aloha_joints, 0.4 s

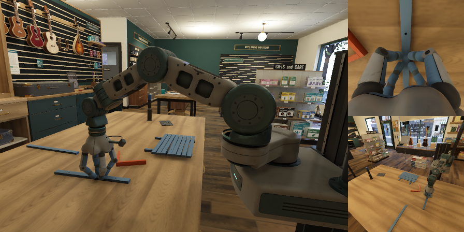R joints -47 62 62 65 0 53 -60, 655 -5 23, 0 0 -100, 70 71 0, 22, tips 0 -21 156, 20 0 156, 0 20 156, -20 0 157. Torso joints 582. Base. Camera 277 583 398, 16 -96 -21, -99 -17 4
[-0.828, 1.086, 1.080, 1.126, -0.002, 0.934, -1.051, 0.14, 0.000, -0.021, 0.156, 0.020, 0.000, 0.156, 0.000, 0.020, 0.156, -0.020, 0.000, 0.157, 0.582, 0.000, 0.000, 0.000]

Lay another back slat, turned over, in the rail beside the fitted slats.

[-0.830, 1.090, 1.042, 1.138, -0.001, 0.962, -1.036, 0.04, 0.000, -0.011, 0.151, 0.001, 0.000, 0.146, 0.000, 0.003, 0.148, -0.001, 0.000, 0.147, 0.582, 0.000, 0.000, 0.000]
